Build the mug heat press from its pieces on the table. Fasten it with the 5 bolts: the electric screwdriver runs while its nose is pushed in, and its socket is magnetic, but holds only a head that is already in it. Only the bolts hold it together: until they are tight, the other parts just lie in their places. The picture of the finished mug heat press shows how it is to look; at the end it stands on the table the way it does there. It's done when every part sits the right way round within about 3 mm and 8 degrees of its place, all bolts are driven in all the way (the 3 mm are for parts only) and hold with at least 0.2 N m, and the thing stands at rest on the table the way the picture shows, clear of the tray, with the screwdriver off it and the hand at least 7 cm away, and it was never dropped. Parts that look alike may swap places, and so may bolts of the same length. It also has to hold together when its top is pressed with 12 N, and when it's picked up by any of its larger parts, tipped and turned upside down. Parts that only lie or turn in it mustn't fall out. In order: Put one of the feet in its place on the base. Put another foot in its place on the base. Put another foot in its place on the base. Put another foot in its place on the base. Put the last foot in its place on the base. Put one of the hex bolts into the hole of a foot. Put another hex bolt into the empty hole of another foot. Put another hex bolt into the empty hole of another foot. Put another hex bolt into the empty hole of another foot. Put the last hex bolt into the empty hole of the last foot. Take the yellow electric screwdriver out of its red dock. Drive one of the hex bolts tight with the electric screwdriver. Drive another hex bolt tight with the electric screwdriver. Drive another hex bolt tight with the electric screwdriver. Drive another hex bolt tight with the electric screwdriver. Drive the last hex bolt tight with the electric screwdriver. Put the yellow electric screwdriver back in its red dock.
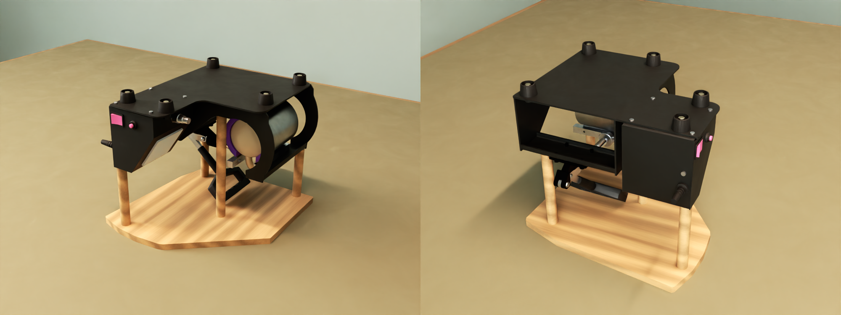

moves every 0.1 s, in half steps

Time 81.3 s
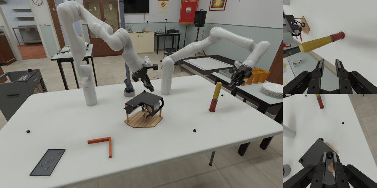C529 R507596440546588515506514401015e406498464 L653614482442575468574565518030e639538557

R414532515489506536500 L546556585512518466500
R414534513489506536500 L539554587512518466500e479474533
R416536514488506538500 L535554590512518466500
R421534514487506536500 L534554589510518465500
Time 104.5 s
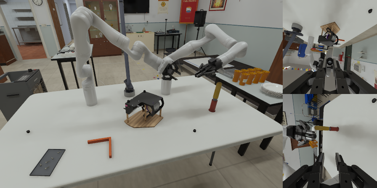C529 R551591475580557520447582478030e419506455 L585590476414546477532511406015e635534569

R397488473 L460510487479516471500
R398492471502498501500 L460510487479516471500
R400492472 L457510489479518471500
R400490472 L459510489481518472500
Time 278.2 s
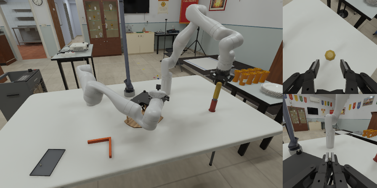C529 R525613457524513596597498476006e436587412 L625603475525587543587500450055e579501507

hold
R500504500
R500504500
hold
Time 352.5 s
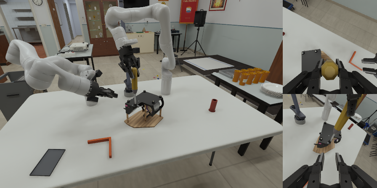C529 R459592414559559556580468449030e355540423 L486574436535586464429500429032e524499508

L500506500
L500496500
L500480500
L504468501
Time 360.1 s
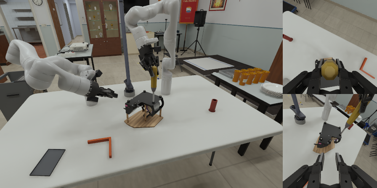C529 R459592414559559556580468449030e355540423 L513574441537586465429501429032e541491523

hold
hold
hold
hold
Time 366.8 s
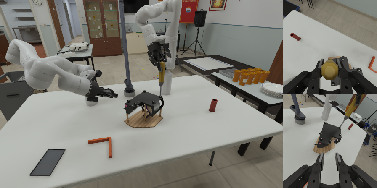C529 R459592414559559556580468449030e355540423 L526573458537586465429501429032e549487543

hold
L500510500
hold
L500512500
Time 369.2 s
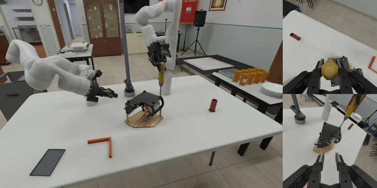C529 R459592414559559556580468449030e355540423 L526573458537586465429501429032e549487543

L500510500
hold
L500512500
hold
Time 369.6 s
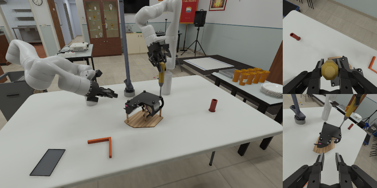C529 R459592414559559556580468449030e355540423 L526574458537586465429501429032e549487543

L500510500
hold
hold
L500510500
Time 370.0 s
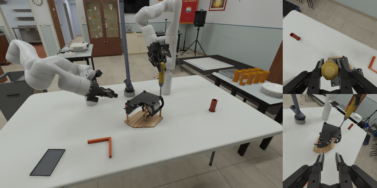C529 R459592414559559556580468449030e355540423 L526574458536586465429501429032e549487543

hold
L500510500
hold
L500510500
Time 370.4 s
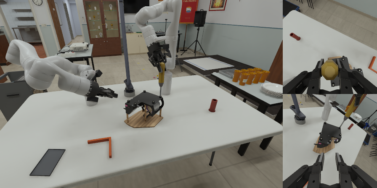C529 R459592414559559556580468449030e355540423 L526574458536586465429501429032e549487543

hold
L500510500
hold
L500512500
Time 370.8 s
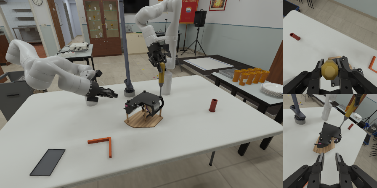C529 R459592414559559556580468449030e355540423 L526574458536586465429501429032e549487543

hold
hold
hold
hold
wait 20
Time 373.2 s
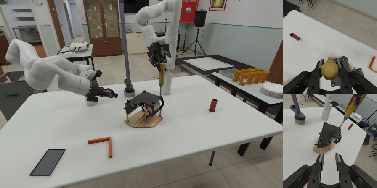C529 R459592414559559556580468449030e355540423 L526574458537586465429501429032e549487543

hold
hold
hold
hold
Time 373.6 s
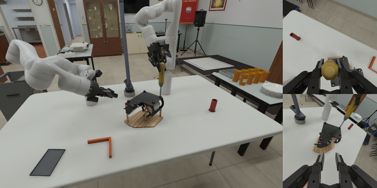C529 R459592414559559556580468449030e355540423 L526574458537586465429501429032e549487543

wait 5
L500506500
L500498500
L502482501
L502464501
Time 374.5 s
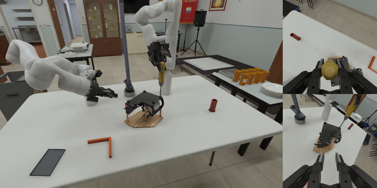C529 R459592414559559556580468449030e355540423 L526573458536586465429501429032e549487543

L509442493500498500500
L521432478500492500500
L544442461500482500500
L563456444500472500500
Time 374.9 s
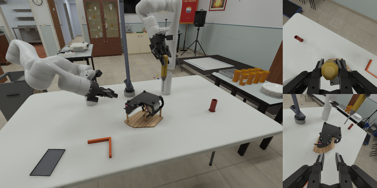C529 R459592414559559556580468449030e355540423 L530561454538586467433501425032e549487542

L576472432500466500500e498508431
L584484428500462500500
L591492437498462499500
L600500453499462497500
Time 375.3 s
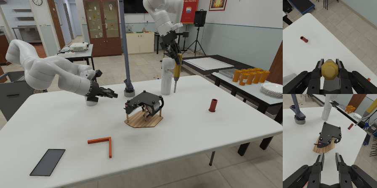C529 R459592414559559556580468449030e355539423 L548557440545587479455501410032e549490527

L606508479499462497500
L607516503498462499500
L606522524498464499500
L605526540500464500500
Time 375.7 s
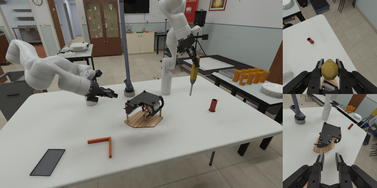C529 R459592414559559556580468449030e355539423 L570561439550586491482501402032e551491522

L598526553500462500500
L589528558500462500500
L584530561500462500500
L585530565500462500500
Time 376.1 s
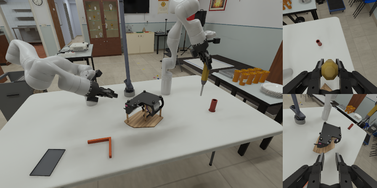C529 R459592414559559556580468449030e355540423 L590567451550586505509501400032e554490525

L585528565500462500500
L585528565500464500500
L587532566502464501500
L587536566500462500500
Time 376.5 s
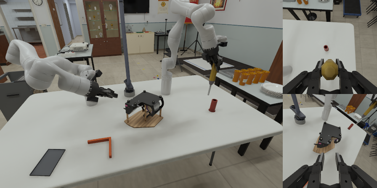C529 R459592414559559556580468449030e355540423 L608574465546587518536501407032e558490527

L584538562500462500500
L579538559501464498500
L564538551501470498500
L551542540500476500500
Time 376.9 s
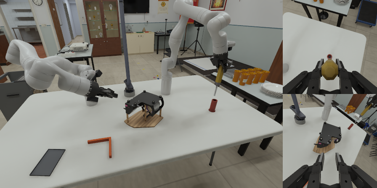C529 R459592414559559556580468449030e355540423 L625583477540586530559501419032e562492523

L533536527500486500500
L516528510
L502516501
L499504497500500500500
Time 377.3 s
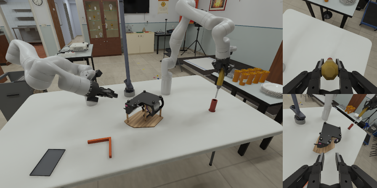C529 R459592414559559556580468449030e355540423 L629589481538586533564501423032e565493520

hold
hold
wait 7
L500500500
L499506502
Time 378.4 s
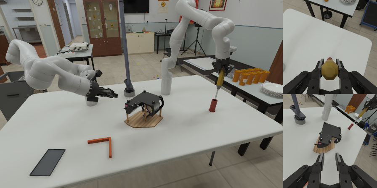C529 R459592414559559556580468449030e355540423 L629589480538587532564501423032e565493520

L499516502
L497532501
L497546501
L500556500
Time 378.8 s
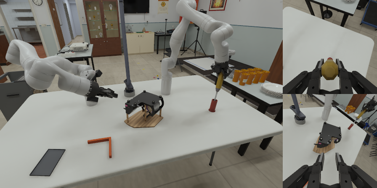C529 R459592414559559556580468449030e355540423 L629596481538586533564501423032e566493518

L500560500
L498558499500500500500
L498554499
L498544499
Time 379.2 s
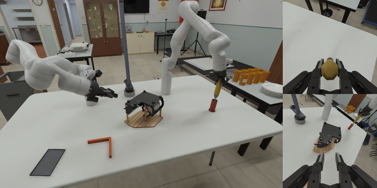C529 R459592414559559556580468449030e355540423 L629609481539586533564501423032e568496513

L499538502
L500526500
L498516499
L499504497
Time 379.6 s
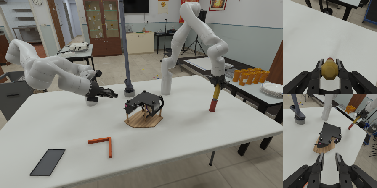C529 R459592414559559556580468449030e355540423 L629615481538586533564501423032e570497510

hold
hold
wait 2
L500500500500500500522
hold
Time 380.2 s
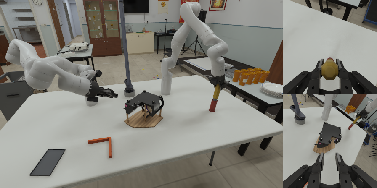C529 R459592414559559556580468449030e355540423 L629615481539586533564501423033e570497509

hold
hold
L498498499
L493486495
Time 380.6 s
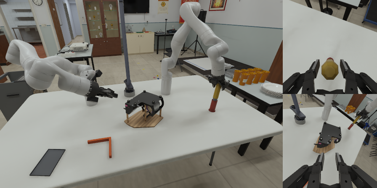C529 R459592414559559556580468449030e355540423 L629615481538586533564501423054e570497509

L487470489
L481448482
L477436481
L480428480
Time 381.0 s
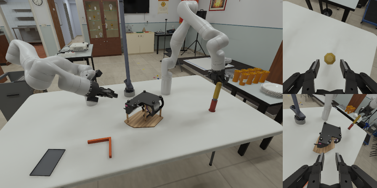C529 R459592414559559556580468449030e355540423 L625604477539586533564500423054e567495513

L482434485
L487450489
L494468494
hold
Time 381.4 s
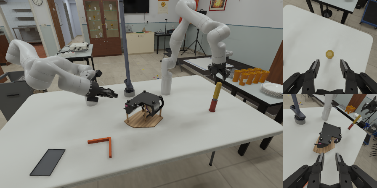C529 R459592414559559556580468449030e355540423 L623594475539586533564501423054e564494516

L500496500
hold
hold
hold
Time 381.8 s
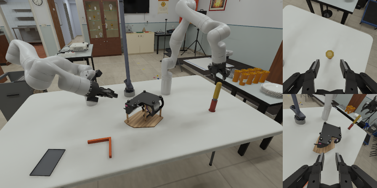C529 R459592414559559556580468449030e355540423 L622594475539586533564501423054e564494516

hold
hold
hold
hold
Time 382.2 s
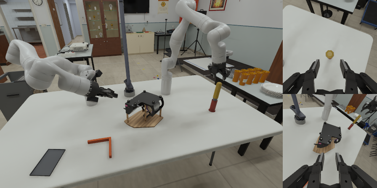C529 R459592414559559556580468449030e355540423 L622594475539586533564501423054e564494516

done
